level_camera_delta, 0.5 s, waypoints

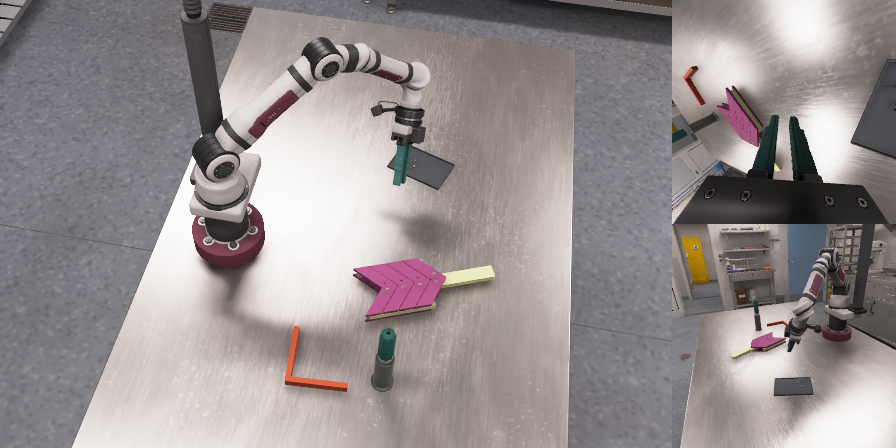R 168 1417 1193, -10 84 -54, 52 51 69, 15. Camera 1514, 1 80 60, 100 -1 0

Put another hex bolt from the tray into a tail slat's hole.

R510523568514552467500
